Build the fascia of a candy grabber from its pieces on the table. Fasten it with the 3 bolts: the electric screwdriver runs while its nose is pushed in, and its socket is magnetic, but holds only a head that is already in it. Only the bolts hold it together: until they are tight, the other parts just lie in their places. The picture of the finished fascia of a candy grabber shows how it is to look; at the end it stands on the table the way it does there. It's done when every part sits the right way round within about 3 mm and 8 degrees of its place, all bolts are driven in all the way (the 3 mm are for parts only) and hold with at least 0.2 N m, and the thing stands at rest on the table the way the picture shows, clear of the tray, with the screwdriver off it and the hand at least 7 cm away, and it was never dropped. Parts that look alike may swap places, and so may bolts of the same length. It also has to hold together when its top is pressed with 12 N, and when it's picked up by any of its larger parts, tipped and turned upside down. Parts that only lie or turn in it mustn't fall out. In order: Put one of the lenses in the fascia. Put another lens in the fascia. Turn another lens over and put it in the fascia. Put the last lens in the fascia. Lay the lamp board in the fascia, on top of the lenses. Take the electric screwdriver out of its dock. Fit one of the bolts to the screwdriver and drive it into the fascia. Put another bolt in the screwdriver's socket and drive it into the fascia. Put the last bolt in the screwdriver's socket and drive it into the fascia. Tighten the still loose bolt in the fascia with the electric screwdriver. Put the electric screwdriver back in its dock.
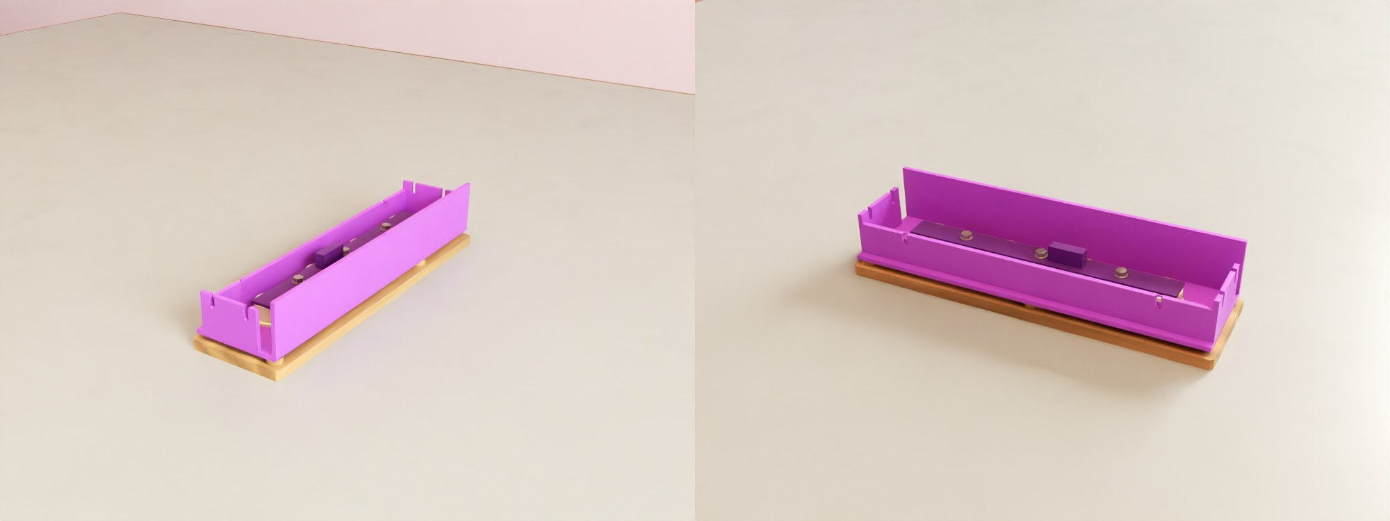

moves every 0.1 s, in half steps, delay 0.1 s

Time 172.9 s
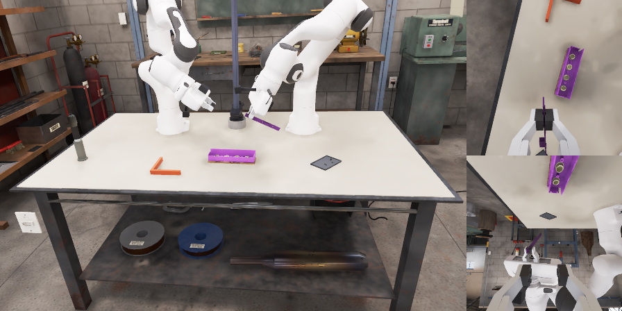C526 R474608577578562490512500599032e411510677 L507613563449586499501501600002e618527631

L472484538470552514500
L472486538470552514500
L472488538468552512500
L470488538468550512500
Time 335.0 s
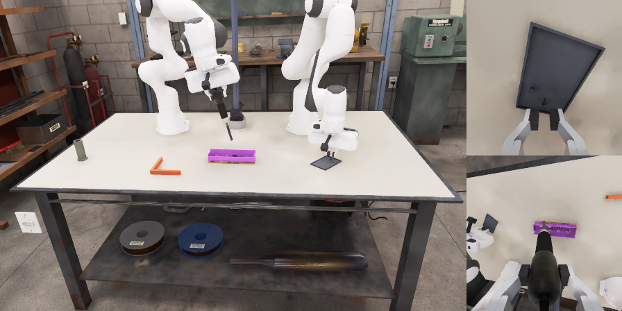C526 R480596568523597496405524519035e415511671 L595667576500600500417500555014e598520629

R500498500
hold
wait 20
L500504498
L498510499
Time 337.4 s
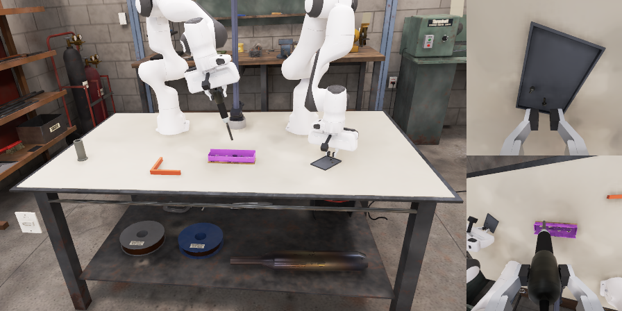C526 R480596568523597496405524519035e415511671 L595667576500600500417500555014e598520629

L498516500
L500516502
L500512500
L500510500
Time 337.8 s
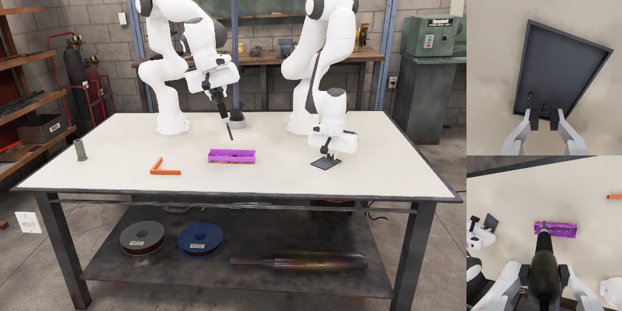C526 R480596568523597496405524519035e415511671 L595671576500600500417500555014e599522626

L500508500
L500506502
L500504500
hold
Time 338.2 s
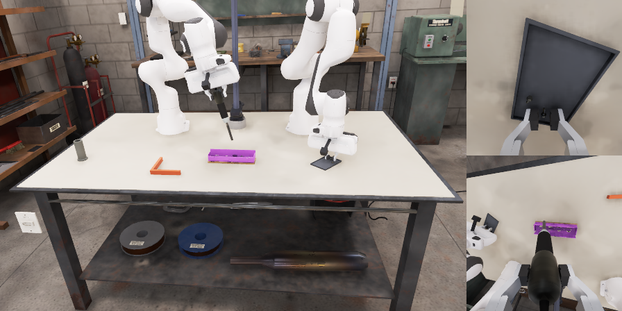C526 R480596568523597496405524519035e415511671 L595672576500600500417500555014e599523624

L502502500
L500502500
hold
hold
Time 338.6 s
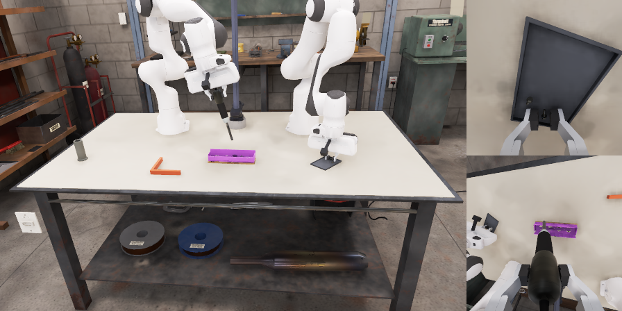C526 R480596568523597496405524519035e415511671 L595672576500600500417500555014e599523624

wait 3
L500498500
hold
L500498502
hold
hold
